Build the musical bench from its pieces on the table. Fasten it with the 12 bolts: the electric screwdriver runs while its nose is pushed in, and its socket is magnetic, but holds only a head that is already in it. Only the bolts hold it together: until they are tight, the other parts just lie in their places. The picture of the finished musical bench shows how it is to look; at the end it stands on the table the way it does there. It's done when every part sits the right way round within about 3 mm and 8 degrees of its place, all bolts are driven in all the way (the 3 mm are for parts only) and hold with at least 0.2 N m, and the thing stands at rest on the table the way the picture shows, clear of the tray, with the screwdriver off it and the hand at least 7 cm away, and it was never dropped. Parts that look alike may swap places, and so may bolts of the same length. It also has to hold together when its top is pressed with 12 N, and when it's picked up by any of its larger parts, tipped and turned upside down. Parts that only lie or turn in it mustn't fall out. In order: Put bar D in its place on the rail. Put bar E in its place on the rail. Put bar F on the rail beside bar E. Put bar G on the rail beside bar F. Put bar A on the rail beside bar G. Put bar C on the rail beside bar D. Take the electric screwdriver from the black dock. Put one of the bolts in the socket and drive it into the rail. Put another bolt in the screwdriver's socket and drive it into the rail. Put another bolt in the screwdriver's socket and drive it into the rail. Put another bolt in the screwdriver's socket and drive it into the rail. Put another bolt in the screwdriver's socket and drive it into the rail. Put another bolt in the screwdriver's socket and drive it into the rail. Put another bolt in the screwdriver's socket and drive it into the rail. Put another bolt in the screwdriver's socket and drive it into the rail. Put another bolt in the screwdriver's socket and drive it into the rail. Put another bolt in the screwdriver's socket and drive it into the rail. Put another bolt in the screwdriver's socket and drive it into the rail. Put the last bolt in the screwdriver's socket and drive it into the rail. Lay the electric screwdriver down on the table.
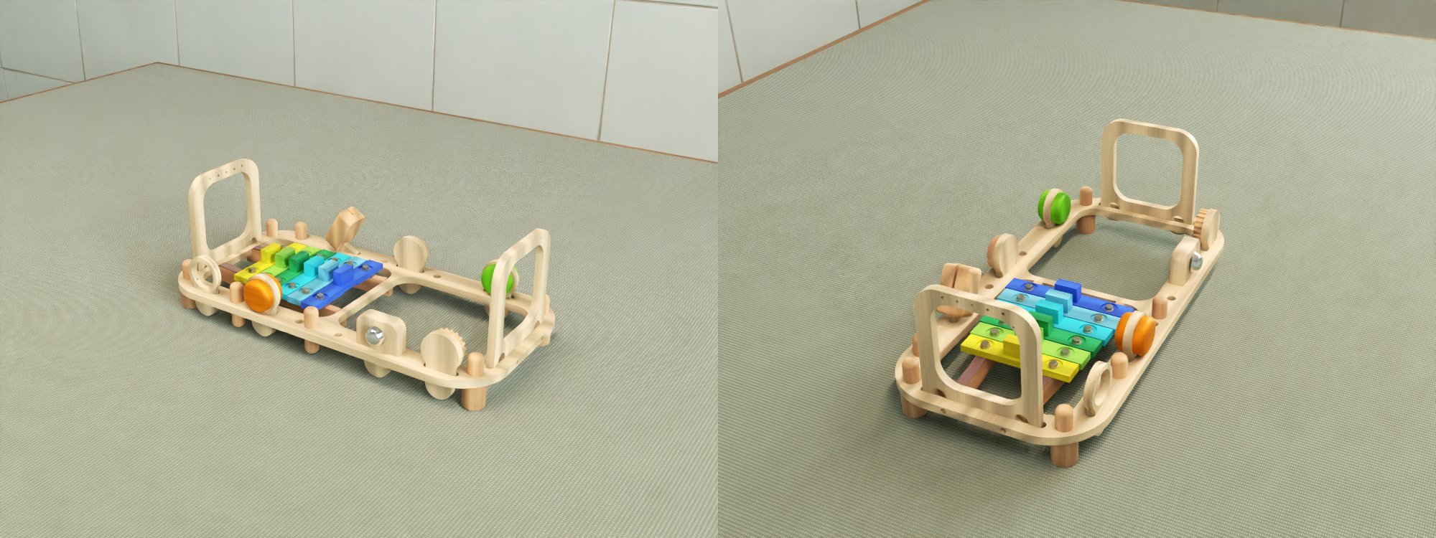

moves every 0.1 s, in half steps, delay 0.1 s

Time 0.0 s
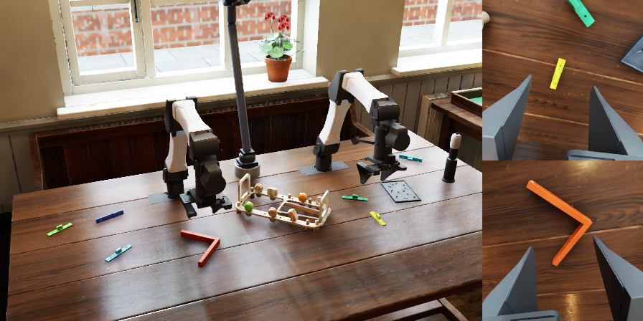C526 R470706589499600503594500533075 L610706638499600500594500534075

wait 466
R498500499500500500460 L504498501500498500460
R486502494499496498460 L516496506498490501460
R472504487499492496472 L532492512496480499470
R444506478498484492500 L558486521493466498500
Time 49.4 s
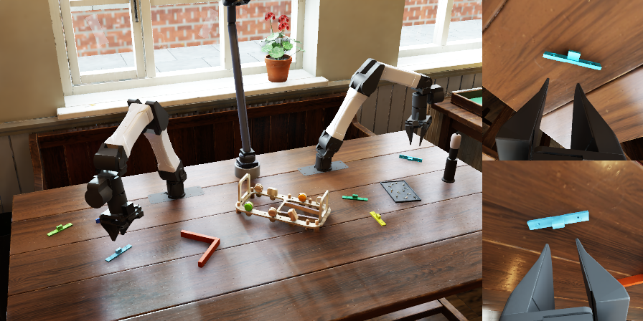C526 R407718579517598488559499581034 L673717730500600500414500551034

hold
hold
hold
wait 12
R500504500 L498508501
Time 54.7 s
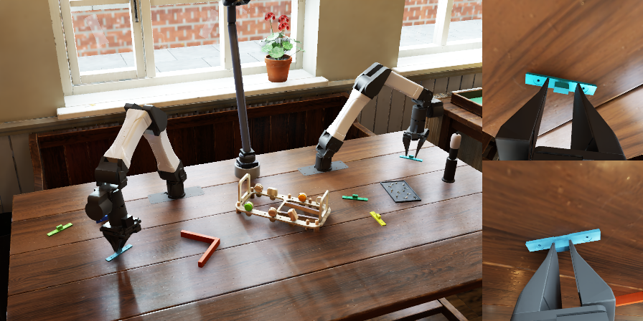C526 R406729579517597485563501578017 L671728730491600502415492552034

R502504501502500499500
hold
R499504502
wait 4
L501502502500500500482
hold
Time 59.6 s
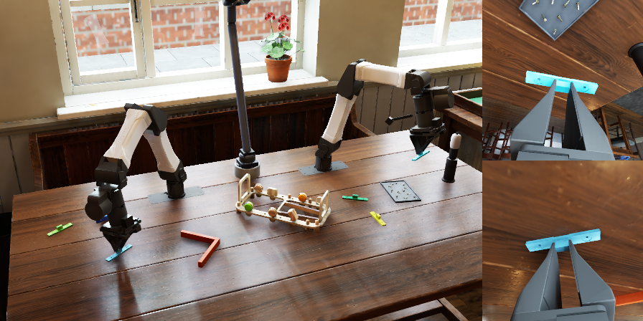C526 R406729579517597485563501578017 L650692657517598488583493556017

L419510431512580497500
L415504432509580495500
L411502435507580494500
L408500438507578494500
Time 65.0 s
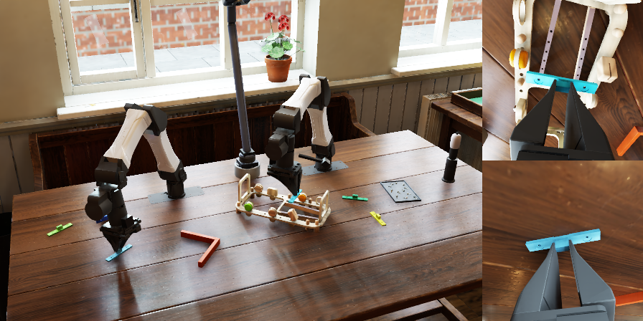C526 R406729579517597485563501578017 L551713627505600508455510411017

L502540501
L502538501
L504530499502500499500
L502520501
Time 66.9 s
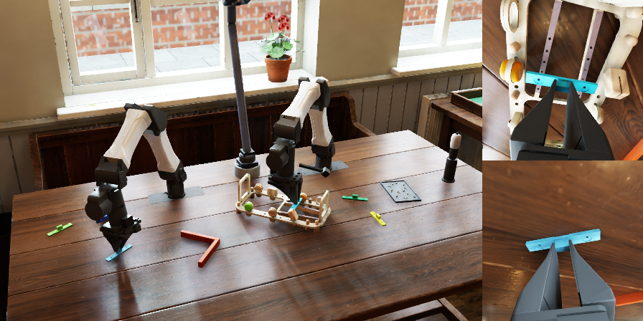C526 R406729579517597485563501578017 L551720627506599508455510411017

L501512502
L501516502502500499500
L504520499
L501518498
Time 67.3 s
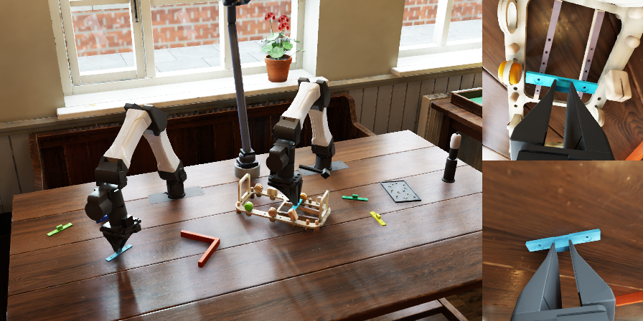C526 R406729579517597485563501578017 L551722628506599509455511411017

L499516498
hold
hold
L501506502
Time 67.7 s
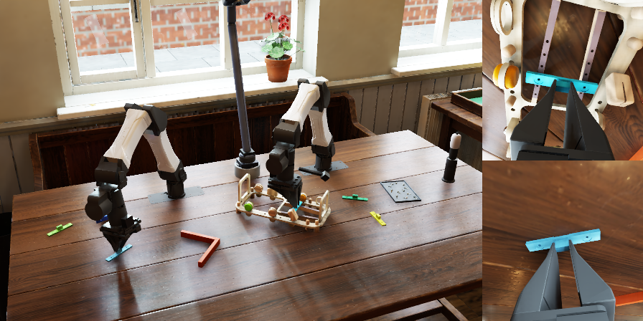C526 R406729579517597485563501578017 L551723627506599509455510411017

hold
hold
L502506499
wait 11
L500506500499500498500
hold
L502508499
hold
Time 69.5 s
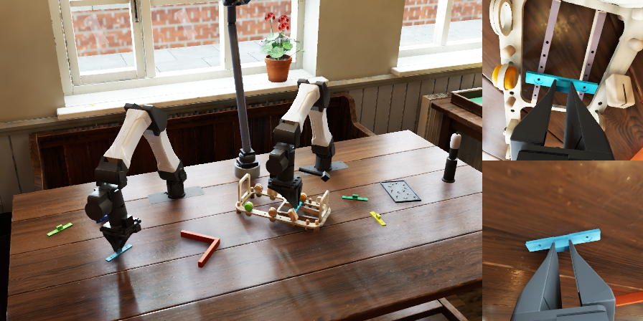C526 R406729579517597485563501578017 L551724627506599508455510411017

hold
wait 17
R502502501 L501504502501500498510
R504492499500500500500
R510480497500498500500
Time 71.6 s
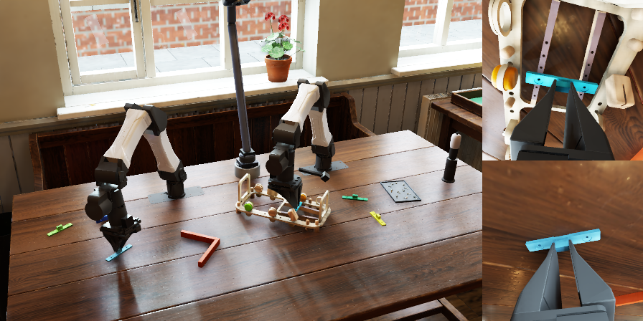C526 R406729579517597485563501578017 L551724627507599508455511411027

R521466492 L500504500
R539456483 L500502500
R563450472499498502500 L499492498500500500500
R590452467501496504500 L499482498499500502500
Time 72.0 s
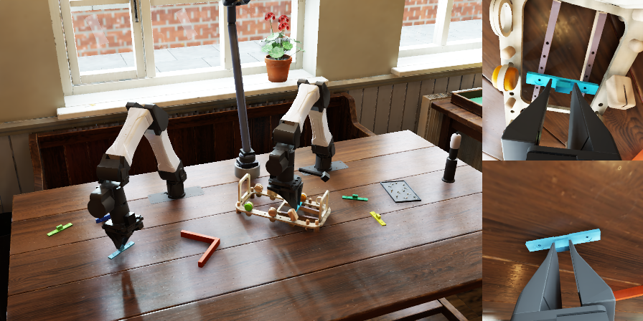C526 R409726578517598486562500578017 L551724627507599509455511411027

R615460464503494503500 L499466496499498502500
R630468468 L505450496496494501507
R642478475502496501500 L521430494492484502500
R648486486505494503500 L541418499487470504500
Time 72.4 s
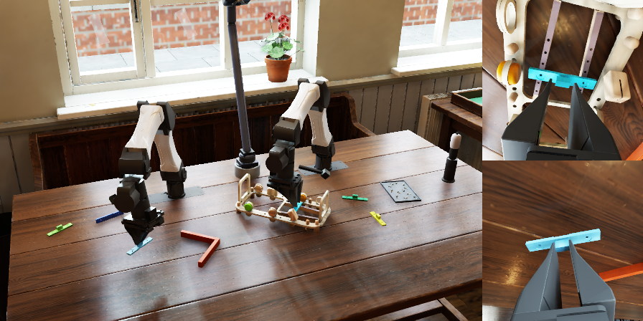C526 R430718571516598487560501580017 L552719627506599508457510410034

R653486497 L568414504482454503500
R654482507503494503500 L585416514480442503500
R654482515 L596426523480434503500
R651484522501494502500 L598442533487430504500
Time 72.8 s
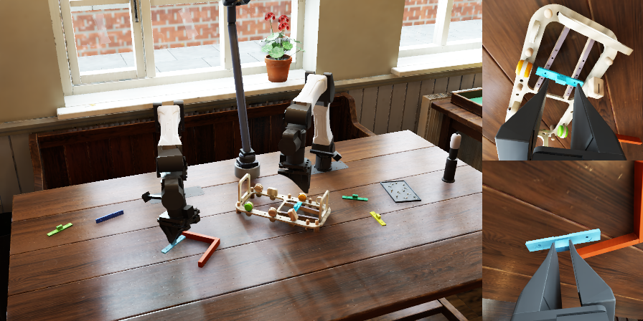C526 R457716571515598489557500582017 L563705628503600499483500401034

R648488534 L598468539494428502500
R641488544501496502500 L594494538501428502500
R636486556501496502500 L589518544507426502500
R632484563500494500500 L584532547509426502500
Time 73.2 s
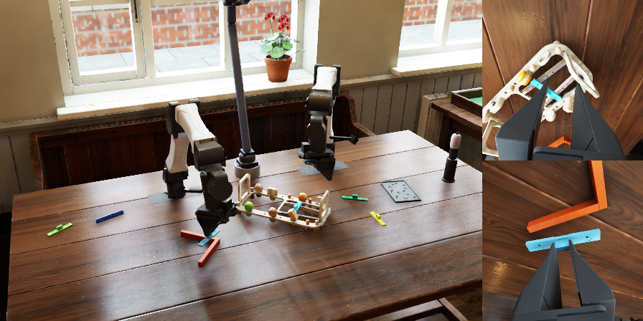C526 R482713577515598490555500584017 L579700633502600496526496404034

R631484569 L578542551508426500500
R632488573500496500500 L573548554506424500500
R626488581500496500500 L567550560506424500500
R618486590500494500500 L559550564506424500500
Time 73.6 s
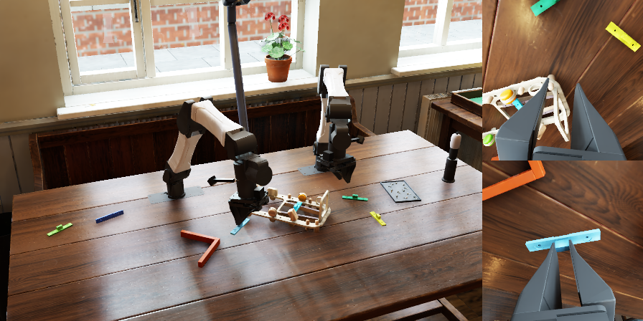C526 R506711589516598490552500585017 L593708642503600502566500425034

R610484598 L552550567508426500500
R605486602499496498500 L545548564506432500500
R599490610499496498500 L533546553506442500500
R592494614499496498500 L524542541504456501500
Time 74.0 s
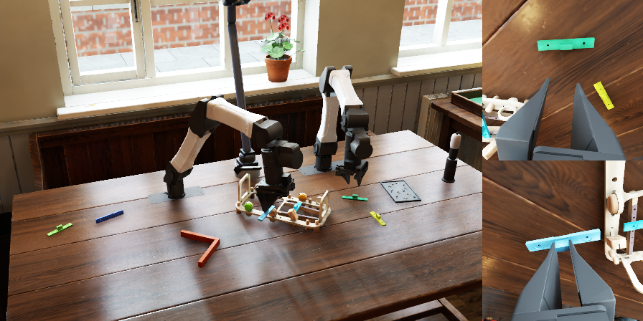C526 R525708605518598490550500587017 L601717653501600508591502459034

R582498614499496496500 L511534526502472501500
R569502605499496496500 L502526516502486501500
R551512586
R534520563500498500500 L501508504
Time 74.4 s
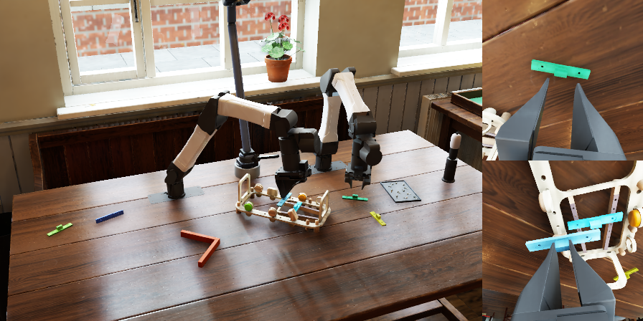C526 R538707624521597490548499588017 L603722657499600510597503474034

R519520538
R509516518500498500500
hold
hold
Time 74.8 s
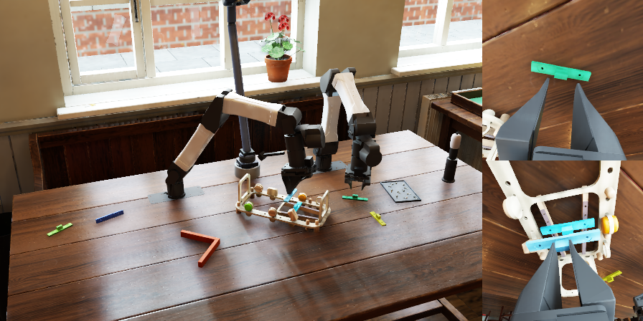C526 R542710630521597490547499588017 L603723657500600510597503474034

hold
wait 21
R501502502 L499506502
R502504506502502499500 L497512503502500499500
R502514506503502497500 L497520503
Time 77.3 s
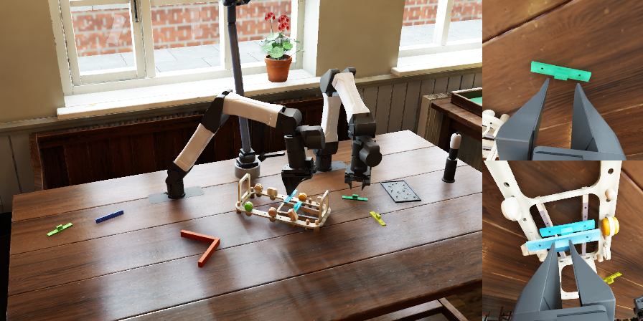C526 R542710631521597490547499588017 L603723657500599510597503474034

R502522508503502497500 L497526503503500497500
R503530510503500497500 L496528501
R501532504 L496528501
R504530505 L499524502
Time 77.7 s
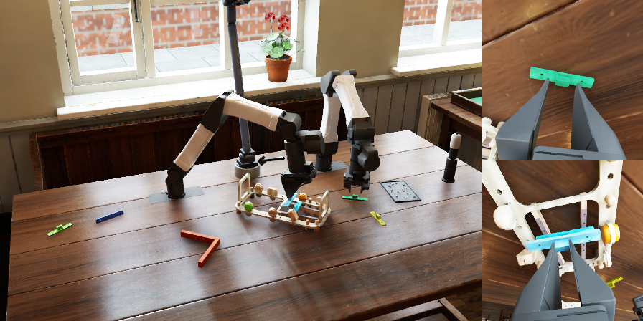C526 R542716632522597492547496588017 L603727658501599511597502474034

R503526503500500500500 L501518502
R502516501
hold
hold
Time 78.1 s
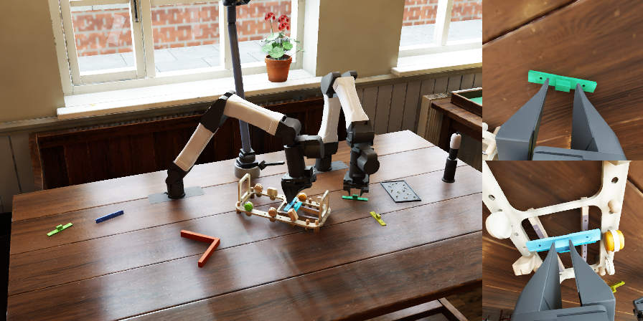C526 R543719632522597492547497588017 L603729658501599511597502474034

L501504502502500499482
hold
hold
L498504501500500500497
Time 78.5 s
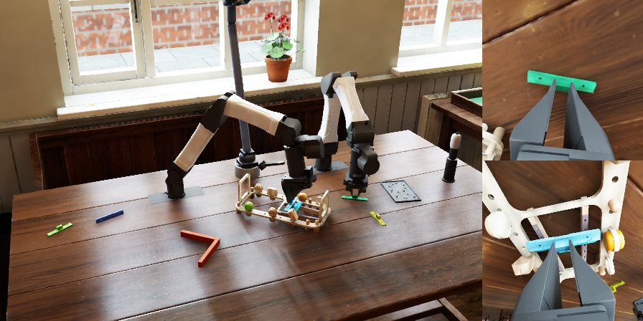C526 R543719632522597492547496588017 L603729658501599511597502474017

hold
L501504502
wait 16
R499510504
R501514504502500501500
R503516503
R503518503
R502516501
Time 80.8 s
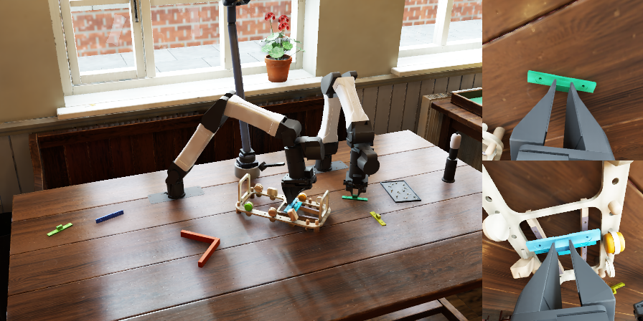C526 R543720632522597493547496588017 L603729658501599511597502474017

R501516504
R501512502
hold
hold
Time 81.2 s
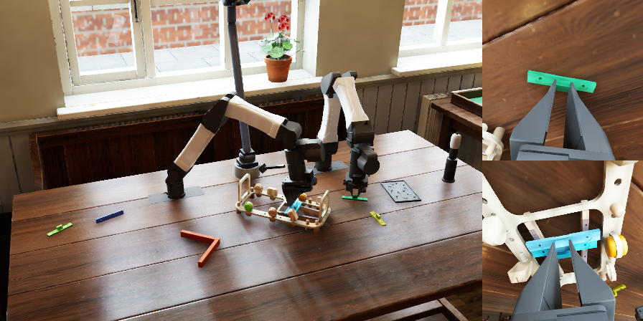C526 R543722632522597492547496588017 L603729658501599511597502474017

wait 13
R499508502
R500508500
R501508502
hold
hold
R500508500502502501500
hold
hold
hold
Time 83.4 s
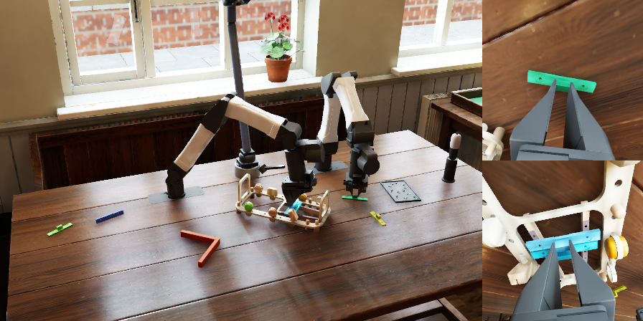C526 R543722632522597493547496588017 L603729658501599511597502474017

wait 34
R502506501
R504504501500500500500
hold
R503504497
R503504497
hold
hold
hold
hold
hold
hold
hold
hold
hold
hold
hold
hold
hold
hold
hold
hold
hold
hold
hold
R502502499500500500510 L500502500
L499494498500502500500
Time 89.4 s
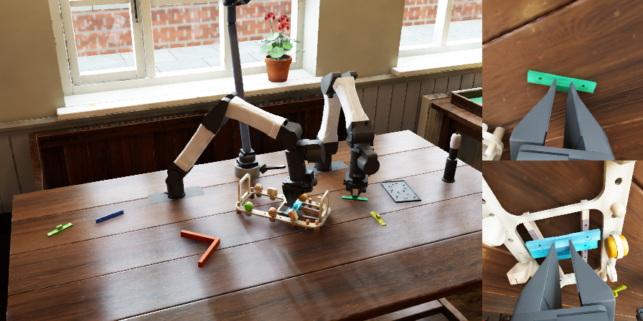C526 R543722632522597493548496588017 L603729658501599511597502474017

L499484496498504501500
L501484496
hold
R502494499
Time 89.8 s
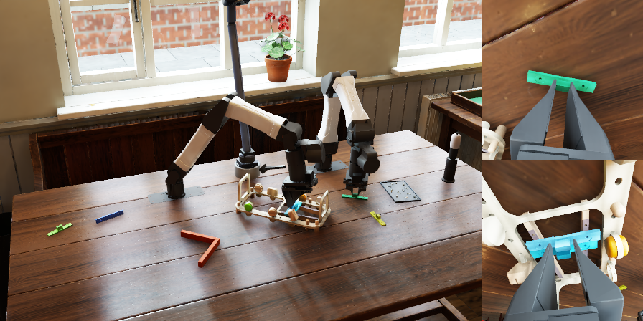C526 R543722632522597493548496588027 L603728658500599511596503473017

R500484500 L498490494498504499500
R499472498500502500500 L494476485496514501500
R493462491500504500507 L486460473494526502500
R487450477499512498500 L477448455492544502500
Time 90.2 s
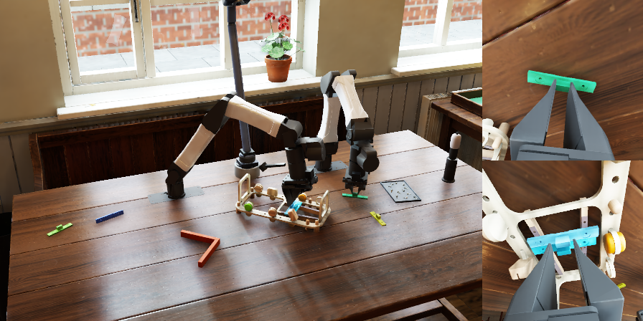C526 R543718631522597493548496587034 L602725656501600510594503467017

R477442455499522498500 L467440443492560502500
R463446425498536501500 L459432435492570500500
R450458402498546501500 L451430435492574500500
R434474388498556501500 L440430434492578500500
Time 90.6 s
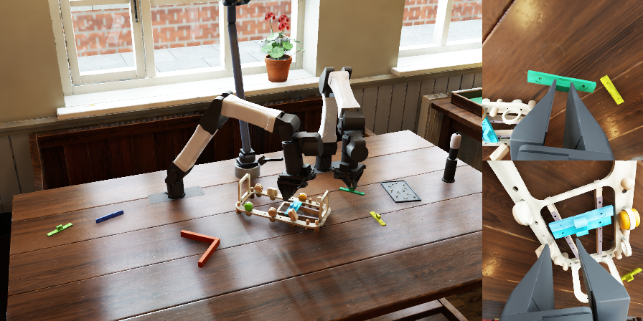C526 R537711620519597488563497577034 L596714645503600504575500433017

R420488383499560502500 L430432436491578498500
R413494383499562502500 L424434442489578499500
R408496384498564501500 L420438450489578499500
R400500387498566499500 L419448456491576496500
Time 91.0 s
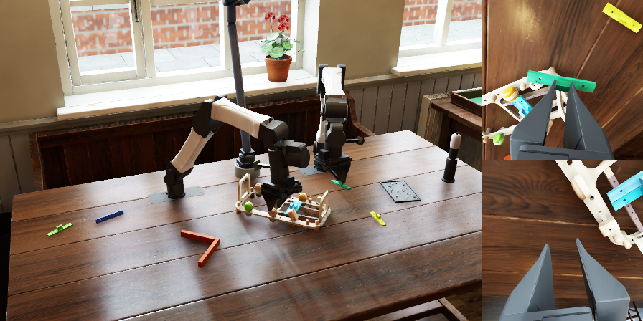C526 R523710600512598482587498549034 L583702635503600496536495407017

R388506390498566501500 L421464462493572496500
R380506398499566502500 L418490467499572498500
R375504408497566503500 L415512472508572498500
R370508420497566503500 L412534475515570496500
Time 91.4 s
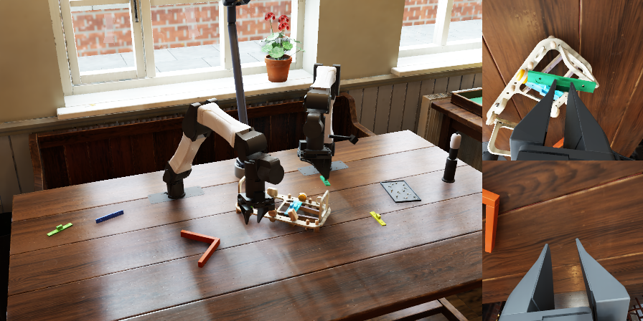C526 R506711583505597478599499517034 L571698629502600493498493400017

R362514430499566502500 L414550480519564495500
R356512438499564502500 L423562486521554494500
R352508446498564501500 L442568491519542495500
R350504452496566501500 L463566496513528496500
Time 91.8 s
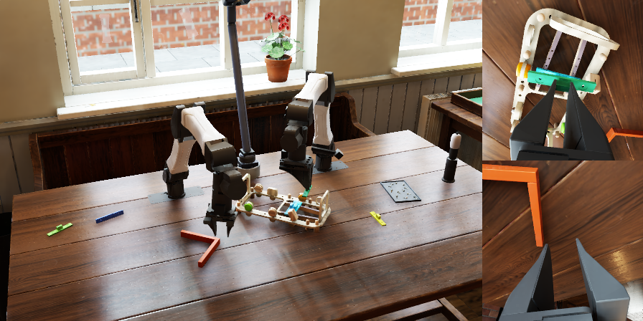C526 R479714569493597477596501473034 L557709626505600505460506409017

R349502463496566501500 L481558497510514499500
R345506472497566503500 L489546499506506500500
R344508483497564503500 L490534503
R342508492497564503500
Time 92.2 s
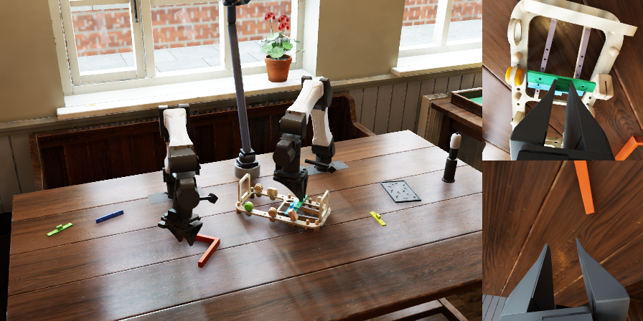C526 R453715563483597480579501439034 L555716625506600508455510411017

R340504501497564503500 L497514503
R343502508497564503500
R345502516495564505500
R346500528495566505500
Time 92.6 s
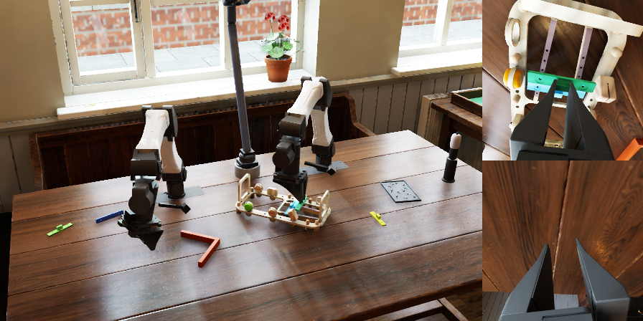C526 R426717564475596487551501414034 L555717625506600508455510411017

R347498538495566505500
R351500548495564505500
R357504554497562505500
R362508563497562505500
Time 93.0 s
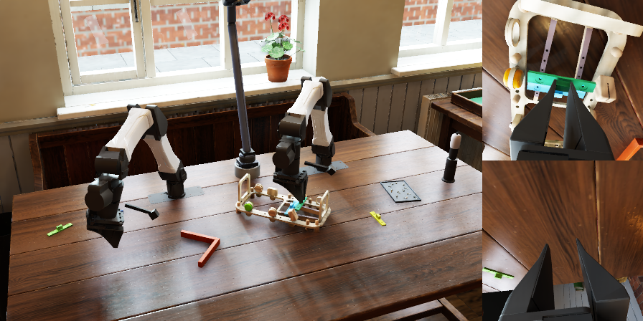C526 R403717570469595495519500402034 L555717625506600508455510411017

R364510571497562505500
R372510579497564505500
R385504580498560507500
R423504559499542504500
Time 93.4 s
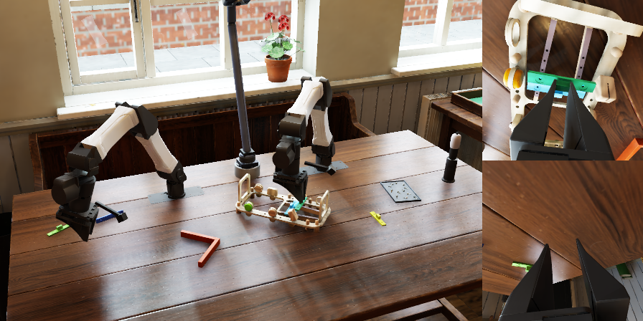C526 R378719583466594507477498403034 L555717625506600508455510411017

R459502532
hold
R497500505
hold
R481502520501512502500
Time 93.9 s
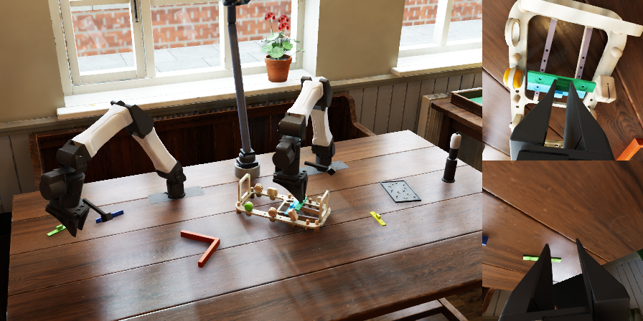C526 R373719587466593509469498405034 L555717625506600508455510411017

R444504551499532504500
R415508582500548506500
R401510600500556506500
R413516599500552506500
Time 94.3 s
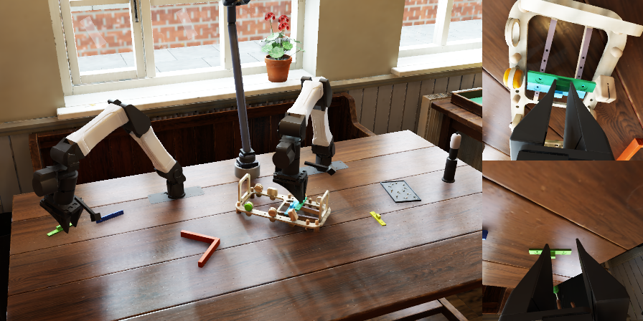C526 R361719598466592517448496415034 L555717625506600508455510411017

R434524585501542504500
R456530564502530501500
R472528541502518499500
R486522523500510500500
